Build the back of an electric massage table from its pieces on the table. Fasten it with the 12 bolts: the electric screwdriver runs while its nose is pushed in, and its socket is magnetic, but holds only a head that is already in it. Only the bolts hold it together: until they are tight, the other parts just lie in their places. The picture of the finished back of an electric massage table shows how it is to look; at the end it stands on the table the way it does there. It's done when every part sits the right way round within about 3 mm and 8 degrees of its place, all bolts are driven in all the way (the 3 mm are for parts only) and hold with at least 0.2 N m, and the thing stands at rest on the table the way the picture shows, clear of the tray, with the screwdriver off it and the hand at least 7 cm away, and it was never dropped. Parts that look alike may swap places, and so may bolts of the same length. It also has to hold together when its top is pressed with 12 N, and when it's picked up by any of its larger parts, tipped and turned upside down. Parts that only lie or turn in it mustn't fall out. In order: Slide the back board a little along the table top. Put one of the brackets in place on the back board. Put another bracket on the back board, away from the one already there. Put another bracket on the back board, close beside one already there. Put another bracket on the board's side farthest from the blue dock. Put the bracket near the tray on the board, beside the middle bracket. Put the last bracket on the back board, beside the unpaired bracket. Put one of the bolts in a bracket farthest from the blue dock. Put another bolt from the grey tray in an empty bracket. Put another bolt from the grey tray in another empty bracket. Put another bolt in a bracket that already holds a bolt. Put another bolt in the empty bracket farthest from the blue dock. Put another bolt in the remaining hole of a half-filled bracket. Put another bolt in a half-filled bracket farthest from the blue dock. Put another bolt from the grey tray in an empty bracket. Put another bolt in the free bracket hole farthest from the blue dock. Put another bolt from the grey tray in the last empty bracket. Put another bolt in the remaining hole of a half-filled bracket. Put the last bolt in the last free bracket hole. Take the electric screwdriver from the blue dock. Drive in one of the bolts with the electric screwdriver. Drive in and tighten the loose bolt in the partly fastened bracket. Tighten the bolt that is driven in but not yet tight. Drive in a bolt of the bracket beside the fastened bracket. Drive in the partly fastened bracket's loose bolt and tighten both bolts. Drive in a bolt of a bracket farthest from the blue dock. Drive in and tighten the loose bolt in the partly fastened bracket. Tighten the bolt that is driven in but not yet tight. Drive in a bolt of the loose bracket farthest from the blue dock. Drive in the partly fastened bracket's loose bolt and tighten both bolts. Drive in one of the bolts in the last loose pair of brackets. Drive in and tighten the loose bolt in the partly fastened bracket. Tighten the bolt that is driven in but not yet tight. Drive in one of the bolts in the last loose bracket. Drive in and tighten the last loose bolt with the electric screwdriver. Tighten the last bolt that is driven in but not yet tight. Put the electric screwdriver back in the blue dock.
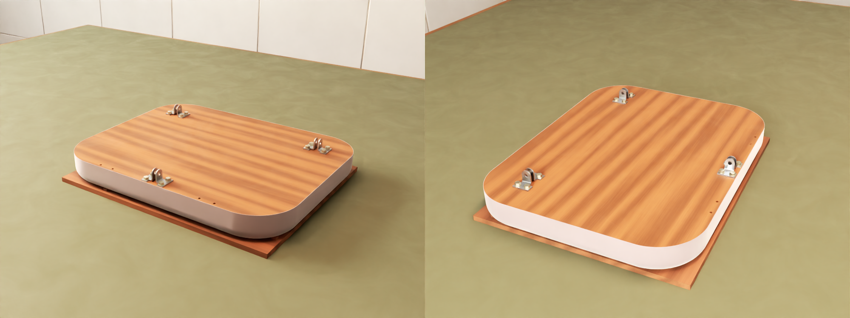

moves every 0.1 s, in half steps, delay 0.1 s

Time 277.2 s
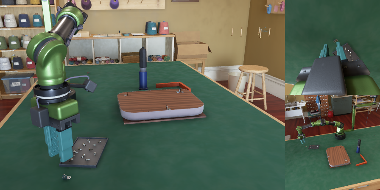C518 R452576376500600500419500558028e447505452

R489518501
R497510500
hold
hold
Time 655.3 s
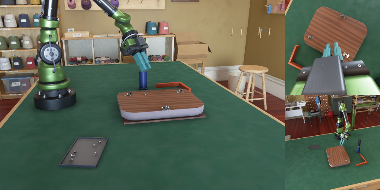C518 R503553504548574453430499428014e418461514

R499454504453500450500
R496480507458500454500
R495526509470500468500
R496568507484500482500e578534581
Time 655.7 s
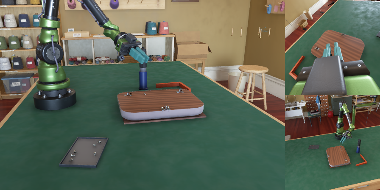C518 R502549506566540436430500428014e424463522

R499588501494500492500
R500588497
R498578496
R499564499
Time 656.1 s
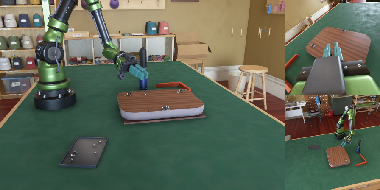C518 R502567506567535435430500428014e440473537

R497548500
R497534500
R497524500
R500520500
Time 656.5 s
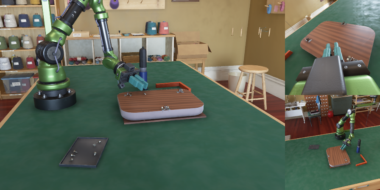C518 R502575506567536435430501428014e446479541

R501516501
R501512501
R500510500
R500506497
